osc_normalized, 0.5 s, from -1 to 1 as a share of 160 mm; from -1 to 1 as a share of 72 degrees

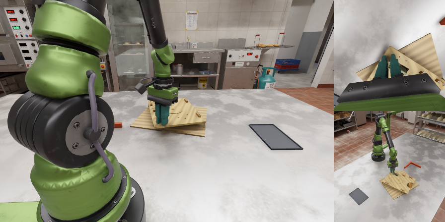R 312 -118 49, -4 4 -100, 60 80 0, 12. Camera -174 -122 314, 90 -2 -43, -3 -100 -1

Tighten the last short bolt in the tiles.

[-0.007, -0.018, 0.006, 0.001, 0.000, 0.278, 0.74]
